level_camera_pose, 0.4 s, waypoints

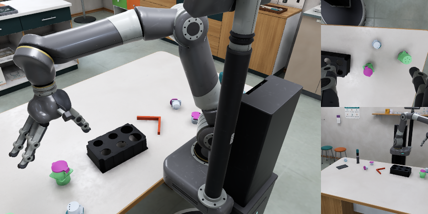R -302 557 619, 0 100 0, -71 0 -71, 152, tips 0 -93 176, 30 121 160, 0 90 178, -30 121 160. Base. Camera 915, 1 57 82, 100 -1 0
R424639405500600500429500429152t500500500i500500500m500500500r500500500 B500500500

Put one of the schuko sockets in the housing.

R425639405500600500428500430150t500508500i500504497m500493500r500504497
